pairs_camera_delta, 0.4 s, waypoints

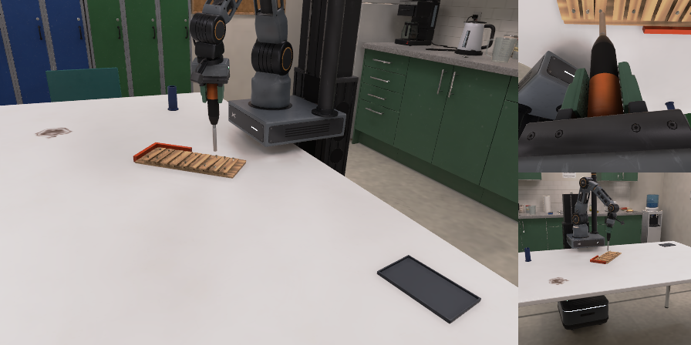R -131 -216 1106, 0 81 58, -100 -4 6, 33. Base. Camera 469, 3 -91 -41

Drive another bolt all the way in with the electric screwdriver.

position x=+0 y=+8 z=-4 rotation rx=+2.2 ry=-9.8 rz=-6.6 grip=-33 | base forward=+0 left=+0 turn_left=+0.0
